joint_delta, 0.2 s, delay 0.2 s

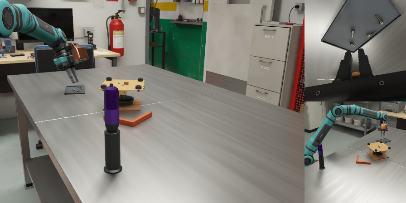R joints -56 31 76 -26 87 119, 608 647 59, 26 -40 -88, 84 54 0, 14. Base. Camera 198 -794 398, 49 82 -29, 86 -51 2

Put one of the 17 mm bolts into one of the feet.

R476577414425676618500 B500500500
